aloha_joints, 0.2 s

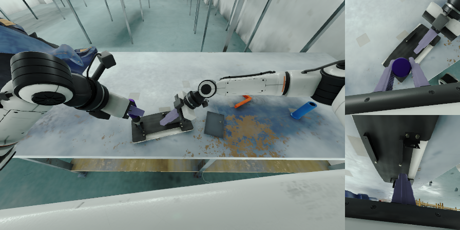R joints 84 36 -109 98 116 -34 128, 444 5 63, -2 67 -74, -100 -6 -3, 0. L joints 56 38 -47 135 59 -102 44, 419 100 199, 43 -27 -86, -53 -85 0, 37. Torso joints 334. Base. Head -6 54. Camera 143 -8 533, 59 -6 -81, -10 -99 0
[0.970, 0.669, -0.824, 2.359, 1.031, -1.772, 0.764, 0.29, 1.474, 0.637, -1.904, 1.713, 2.018, -0.599, 2.227, 0.00, 0.334, 0.000, 0.000, 0.000, -0.105, 0.942]

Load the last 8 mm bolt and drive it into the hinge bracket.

[0.972, 0.667, -0.823, 2.360, 1.033, -1.775, 0.766, 0.01, 1.532, 0.697, -1.926, 1.726, 1.985, -0.727, 2.185, 0.12, 0.334, 0.000, 0.000, 0.000, -0.105, 0.942]
